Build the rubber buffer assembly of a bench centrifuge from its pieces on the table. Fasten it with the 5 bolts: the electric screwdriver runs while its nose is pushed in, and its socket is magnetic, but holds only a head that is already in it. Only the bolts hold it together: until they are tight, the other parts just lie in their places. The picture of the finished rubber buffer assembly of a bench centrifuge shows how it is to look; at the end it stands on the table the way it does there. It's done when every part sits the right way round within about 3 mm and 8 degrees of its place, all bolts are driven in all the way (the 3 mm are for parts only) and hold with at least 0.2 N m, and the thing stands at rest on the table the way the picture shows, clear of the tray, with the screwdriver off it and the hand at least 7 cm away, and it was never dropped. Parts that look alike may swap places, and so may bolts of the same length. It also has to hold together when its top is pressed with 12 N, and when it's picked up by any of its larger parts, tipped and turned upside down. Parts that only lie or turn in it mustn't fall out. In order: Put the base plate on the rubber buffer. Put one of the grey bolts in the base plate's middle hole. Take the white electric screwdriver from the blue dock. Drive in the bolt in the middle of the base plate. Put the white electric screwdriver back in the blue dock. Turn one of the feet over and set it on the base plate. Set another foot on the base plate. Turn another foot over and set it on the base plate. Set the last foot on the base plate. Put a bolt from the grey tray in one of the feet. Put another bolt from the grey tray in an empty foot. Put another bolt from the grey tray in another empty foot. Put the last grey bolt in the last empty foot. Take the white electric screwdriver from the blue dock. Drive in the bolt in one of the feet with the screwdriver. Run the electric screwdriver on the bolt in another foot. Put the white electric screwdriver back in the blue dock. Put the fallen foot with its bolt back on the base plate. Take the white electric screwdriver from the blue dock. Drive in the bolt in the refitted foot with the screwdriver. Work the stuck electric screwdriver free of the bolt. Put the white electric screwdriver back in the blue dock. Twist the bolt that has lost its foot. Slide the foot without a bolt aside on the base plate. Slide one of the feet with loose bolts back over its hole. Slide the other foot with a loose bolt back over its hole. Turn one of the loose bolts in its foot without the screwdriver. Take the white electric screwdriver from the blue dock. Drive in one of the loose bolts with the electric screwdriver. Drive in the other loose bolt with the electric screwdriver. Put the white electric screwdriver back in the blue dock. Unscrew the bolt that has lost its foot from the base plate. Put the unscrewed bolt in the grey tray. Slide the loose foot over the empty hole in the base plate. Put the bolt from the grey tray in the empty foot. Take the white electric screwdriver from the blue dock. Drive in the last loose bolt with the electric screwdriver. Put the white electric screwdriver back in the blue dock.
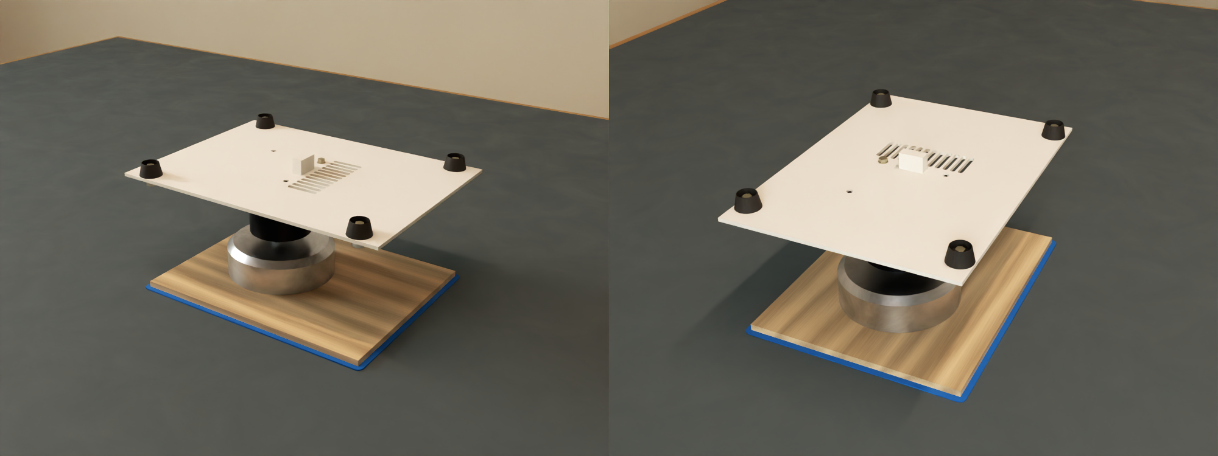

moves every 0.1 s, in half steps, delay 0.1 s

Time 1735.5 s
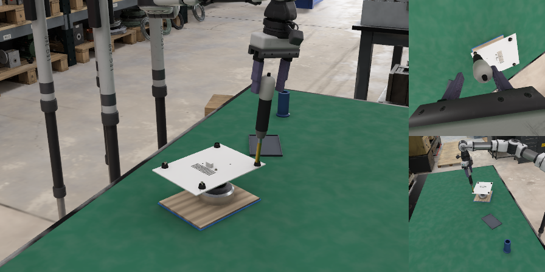C524 R532599533487599496417487446062e466551586

hold
hold
hold
hold
hold
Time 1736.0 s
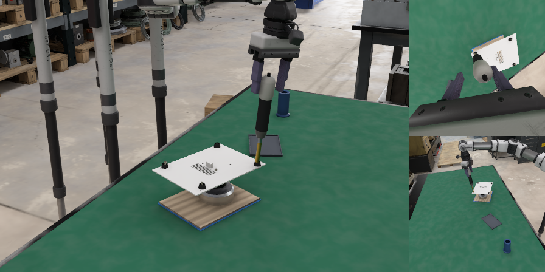C524 R532599533487599496417487446062e466551586

hold
hold
hold
hold
hold
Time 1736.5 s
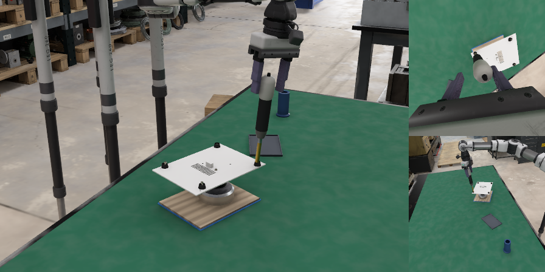C524 R532599533487599496417487446062e466551586

hold
hold
hold
hold
hold
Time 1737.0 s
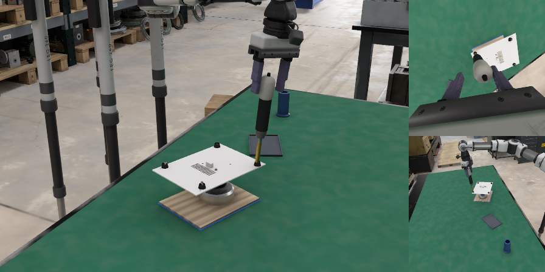C524 R532599533487599496417487446062e466551586

hold
hold
hold
hold
hold
